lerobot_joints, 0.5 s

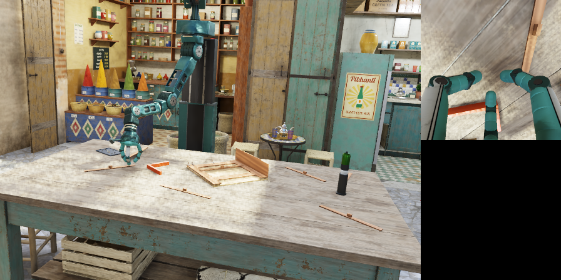R joints 20 31 57 20 -62 139, 559 -157 60, -12 -6 -99, -96 -26 13, 34, tips 0 -25 152, 22 13 152, -22 13 152. Torso joints 740. Base. Camera 2163 633 605, -95 -22 -23, -24 97 5
{"j1.pos": 20.2, "j2.pos": 31.3, "j3.pos": 56.9, "j4.pos": 19.6, "j5.pos": -61.6, "j6.pos": 138.7, "grip.pos": 23, "thumb_x.pos": 0.0, "thumb_y.pos": -25.0, "thumb_z.pos": 151.9, "index_x.pos": 21.9, "index_y.pos": 12.6, "index_z.pos": 152.2, "middle_x.pos": -22.2, "middle_y.pos": 12.8, "middle_z.pos": 152.2, "t1.pos": 740.3, "forward.pos": 0.0, "left.pos": 0.0, "turn_left.pos": 0.0}

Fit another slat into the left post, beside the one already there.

{"j1.pos": 31.3, "j2.pos": 32.6, "j3.pos": 52.8, "j4.pos": 16.6, "j5.pos": -49.5, "j6.pos": 152.5, "grip.pos": 23, "thumb_x.pos": 0.0, "thumb_y.pos": -25.0, "thumb_z.pos": 151.9, "index_x.pos": 22.3, "index_y.pos": 12.3, "index_z.pos": 152.2, "middle_x.pos": -22.0, "middle_y.pos": 12.8, "middle_z.pos": 152.2, "t1.pos": 740.3, "forward.pos": 0.0, "left.pos": 0.0, "turn_left.pos": 0.0}
